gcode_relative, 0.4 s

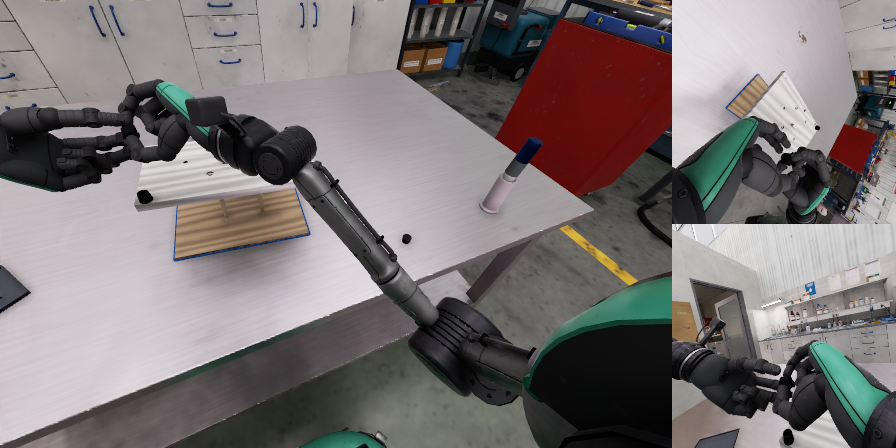R 561 66 273, 25 87 -43, 86 0 50, 5, tips 17 33 106, 18 61 107, 6 44 63, -11 42 57, -22 42 52. L 558 67 281, 0 -100 0, -50 0 87, 36, tips 15 -22 125, 24 -72 125, 6 -72 125, -10 -40 66, -21 -39 59. Base. Head -24 39. Camera 151 -35 492, 59 -32 -74, -40 -91 7

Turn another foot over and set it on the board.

T1 G91 G1 X0.3 Y0.0 Z0.5 A0.0 B0.0 C0.0 S0.0
T2 G91 G1 X-0.2 Y-0.5 Z-0.5 A0.0 B0.0 C0.0 S22.7
T2 M100 (thumb) 1.2 -6.7 -0.9
T2 M100 (index) 0.0 3.7 0.0
T2 M100 (middle) 0.0 3.9 0.0
